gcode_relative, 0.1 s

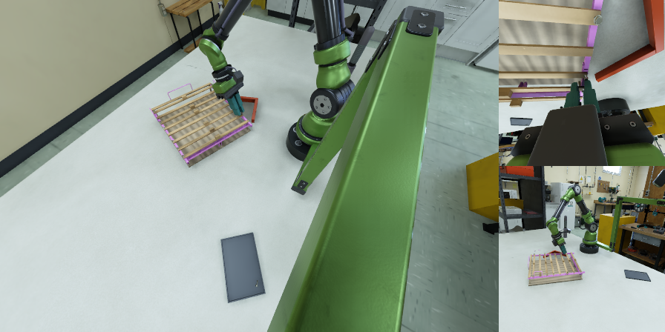R 287 35 67, -40 6 -91, -15 -99 0, 11. Camera 12 444 528, 23 -41 -88, -87 -49 0

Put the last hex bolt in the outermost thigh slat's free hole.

G91 G1 X0.0 Y0.0 Z1.0
